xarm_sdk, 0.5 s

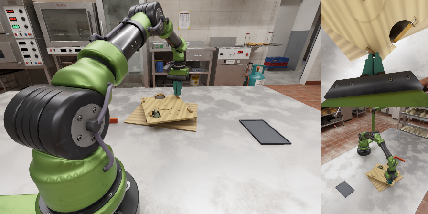R 537 -228 58, 0 -1 -100, 51 86 -1, 6. Camera -174 -122 314, 90 -2 -43, -3 -100 -1
arm.set_servo_cartesian([536.8, -228.5, 58.2, -179.6, 0.2, 149.0])
arm.set_gripper_position(55)

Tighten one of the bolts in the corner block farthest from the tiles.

arm.set_servo_cartesian([532.8, -230.9, 58.1, -179.8, 0.4, 103.6])
arm.set_gripper_position(35)
